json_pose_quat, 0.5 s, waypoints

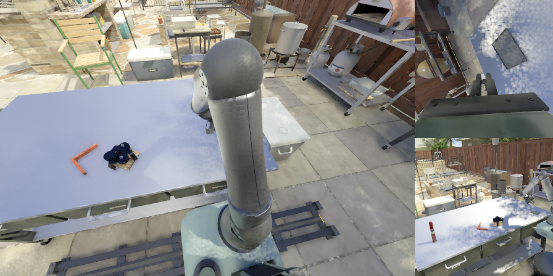R 414 -103 136, -23 -71 -66, 30 59 -75, 10. Base. Head -13 52. Camera 6 133 652, 60 -14 -78, -23 -97 0
{"arm": {"position": [0.414, -0.103, 0.136], "rotation": [0.043, -0.190, -0.891, 0.410], "gripper": 0.010}, "base": [0.000, 0.000, 0.000], "head": [-0.234, 0.902]}

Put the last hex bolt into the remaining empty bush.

{"arm": {"position": [0.421, -0.102, 0.154], "rotation": [0.193, 0.069, -0.861, 0.465], "gripper": 0.000}}
